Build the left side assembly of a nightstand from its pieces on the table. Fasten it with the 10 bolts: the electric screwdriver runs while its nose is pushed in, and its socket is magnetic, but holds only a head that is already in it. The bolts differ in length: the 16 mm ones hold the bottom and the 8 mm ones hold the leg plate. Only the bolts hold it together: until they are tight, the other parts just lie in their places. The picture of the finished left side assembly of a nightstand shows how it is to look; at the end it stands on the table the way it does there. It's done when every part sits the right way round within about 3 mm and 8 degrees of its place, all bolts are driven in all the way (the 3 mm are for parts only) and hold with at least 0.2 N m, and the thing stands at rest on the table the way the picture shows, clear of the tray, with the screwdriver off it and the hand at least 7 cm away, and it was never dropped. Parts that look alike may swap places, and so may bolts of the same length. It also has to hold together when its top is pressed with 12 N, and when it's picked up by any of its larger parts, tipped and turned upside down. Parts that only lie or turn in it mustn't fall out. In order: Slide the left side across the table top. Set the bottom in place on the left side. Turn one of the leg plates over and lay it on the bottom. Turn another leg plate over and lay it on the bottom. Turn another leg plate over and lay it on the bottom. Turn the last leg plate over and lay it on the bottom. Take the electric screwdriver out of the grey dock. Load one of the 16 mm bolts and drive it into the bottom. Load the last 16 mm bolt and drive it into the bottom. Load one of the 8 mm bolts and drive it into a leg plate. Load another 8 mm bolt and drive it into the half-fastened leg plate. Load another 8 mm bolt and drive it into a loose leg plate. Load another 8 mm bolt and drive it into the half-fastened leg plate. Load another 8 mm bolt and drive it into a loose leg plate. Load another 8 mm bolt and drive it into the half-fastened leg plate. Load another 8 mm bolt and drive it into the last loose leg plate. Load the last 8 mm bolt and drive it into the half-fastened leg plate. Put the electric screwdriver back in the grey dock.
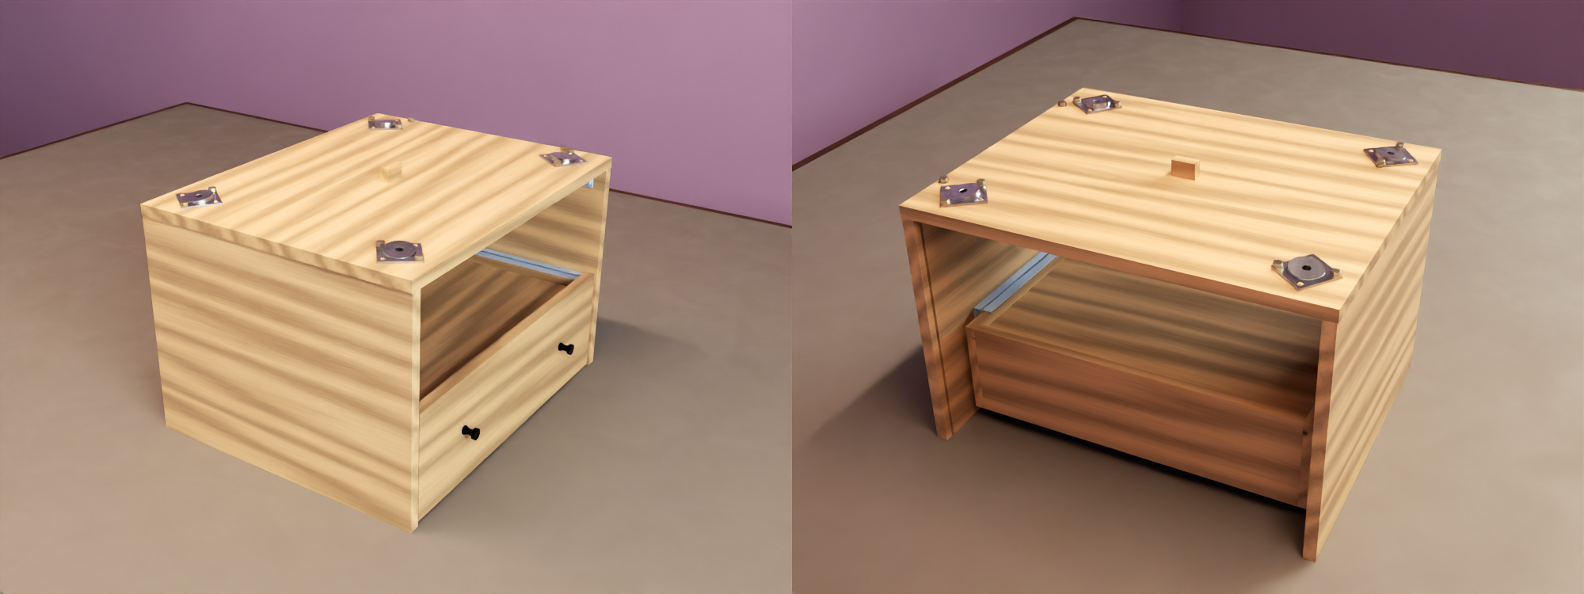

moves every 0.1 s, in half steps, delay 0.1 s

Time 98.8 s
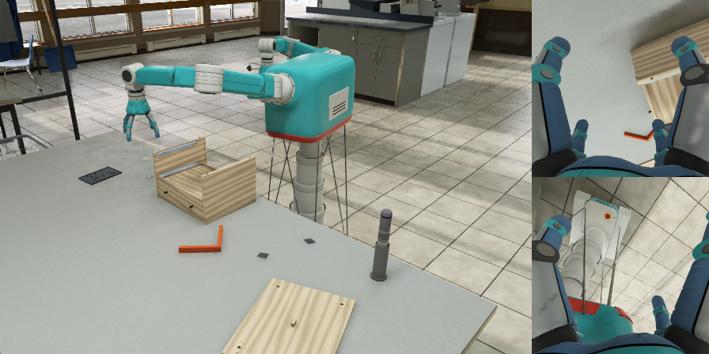C525 R501639793500600500585500552122t500432623i596500609m500568623r404500609e531597858 L385639648500600500538500593126t500570623i569500623m500430623r431500623e452583622

R491498491500494500500 L522498469500494500500 B488457450
R493496490500494500500 L520496466500494500500 B491455458
R489496492500494500500 L522496462500494500500 B493454469
R481498493500492500500 L525498457500492500500 B491454486
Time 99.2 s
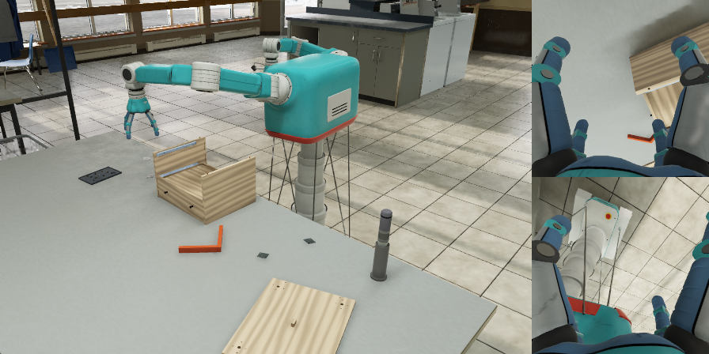C525 R506639793500600500588500548122t500432623i596500609m500568623r404500609e543597856 L384639653500600500542500591126t500570623i569500623m500430623r431500623e449582626

R479498482500490500500 L531498437500488500500 B481453490
R496492481 L524494458501494502500 B468456468
R518494503501504502500 L494492522501506502500 B457458453
R522500522501510502500 L470496563500510500500 B448459444
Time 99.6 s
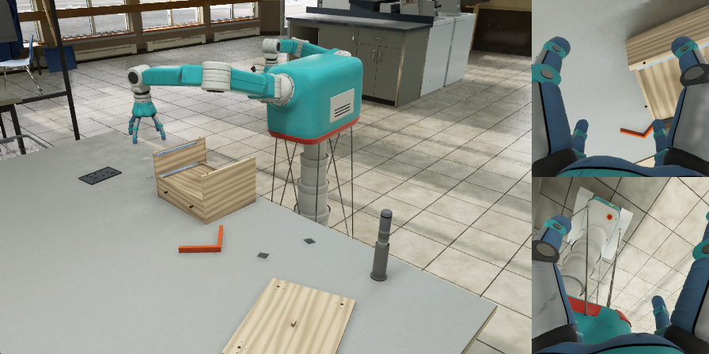C525 R506639789501600500585500552122t500432623i596500609m500568623r404500609e544597850 L392639643500600500537500593126t500570623i569500623m500430623r431500623e461580617

R520500516500510500500 L471500559499510498500 B441461438
R521494506500508500500 L485496539500508500500 B436461435
R517496503 L496496525 B434461435
R510498503 L498498514 B435461435
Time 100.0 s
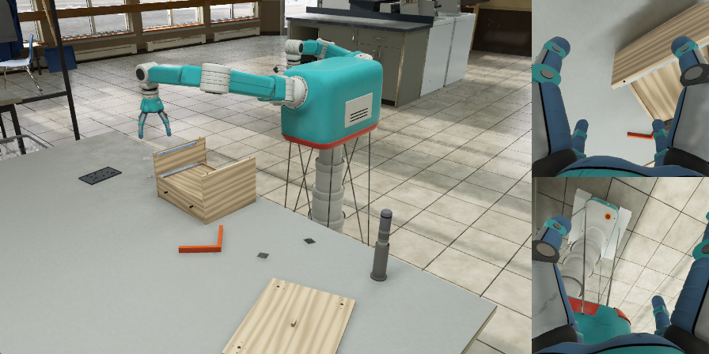C525 R535639779500600500593500538122t500432623i596500609m500568623r404500609e577597837 L397639655500600500553500585126t500570623i569500623m500430623r431500623e460582617

L498498504 B440460436
R496498498 L499498498 B446461438
R493498495 L499498490 B455461443
R489496494500498500500 L501498477500498500500 B467460450
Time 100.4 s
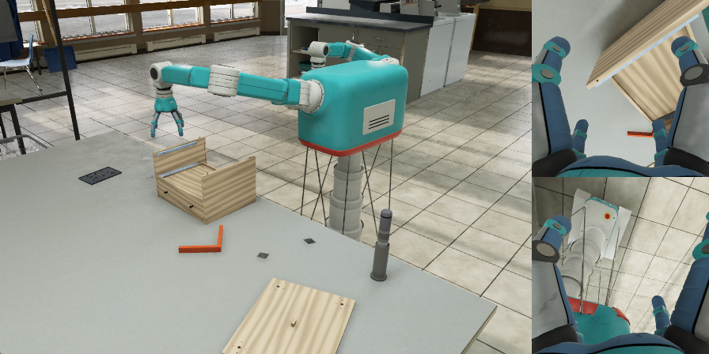C525 R560639764500600500596500528122t500432623i596500609m500568623r404500609e607597818 L409639655500600500561500579126t500570623i569500623m500430623r431500623e467583611

R482498495500496500500 L501498469500496500500 B481459457
R479500495500494500500 L502500465500494500500 B493460465
R477498494500494500500 L500500463500494500500
R483498494500494500500 L503498466500496500500
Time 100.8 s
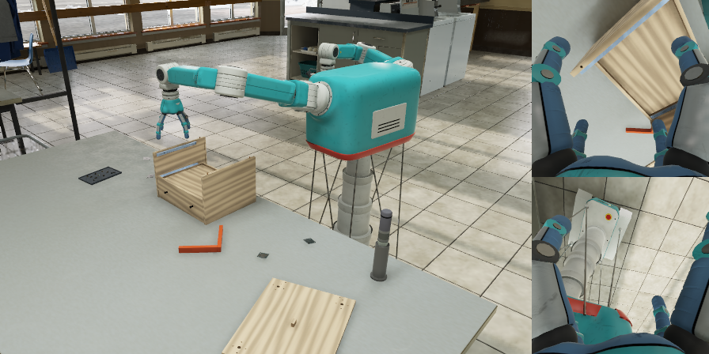C525 R567639756500600500597500526122t500432623i596500609m500568623r404500609e616597808 L415638650499600500563500578126t500570623i569500623m500430623r431500623e472582606

R484498493500494500500 L507496457499494499500
R481496488500492500500 L512496443500490500500e525498469
R484494488500492500500 L514496445500492500500
R490496493500494500500 L510496466500494500500
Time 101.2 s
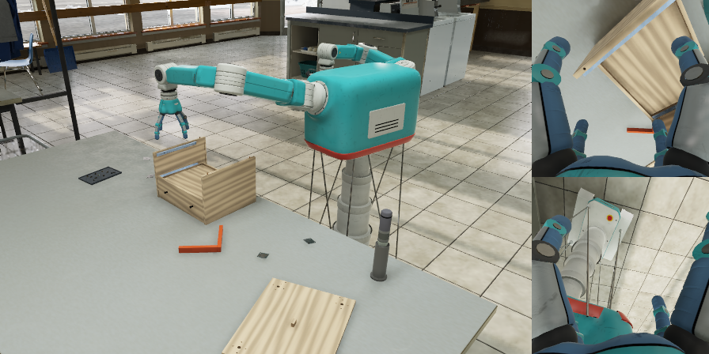C525 R565639756500600500597500526122t500432623i596500609m500568623r404500609e617597805 L414639648500600500562500578126t500570623i569500623m500430623r431500623e473581606

R494498500 L505498486
R497498500 L503498494
hold
B500500500
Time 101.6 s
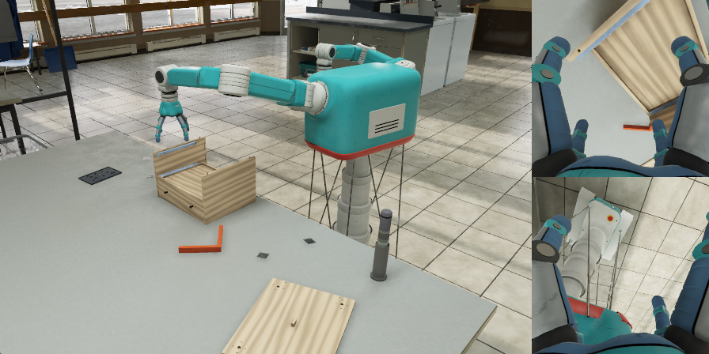C525 R563639755500600500596500529122t500432623i596500609m500568623r404500609e615597804 L415639644500600500560500580126t500570623i569500623m500430623r431500623e475580603

hold
R504496498
R494498498500498500500 L502498486500496500500
R493498499 L502500486
